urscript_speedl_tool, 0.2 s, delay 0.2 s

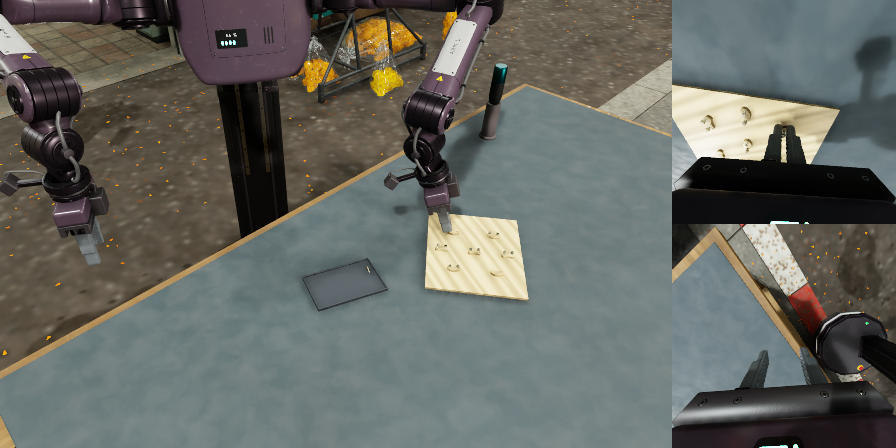R -425 616 686, 0 100 0, -23 0 97, 44. L 238 741 896, 32 95 -6, 11 3 99, 6. Base. Camera 772, 0 64 77, 100 1 0

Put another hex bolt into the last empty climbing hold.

speedl(in_tool([0.000, 0.000, 0.000, 0.00, 0.00, 0.00]), a=5) # right
rq_move(153) # right
speedl(in_tool([0.006, 0.000, 0.010, 0.00, 0.00, 0.00]), a=5) # left
rq_move(255) # left
set_base([0.000, 0.000, 0.00])
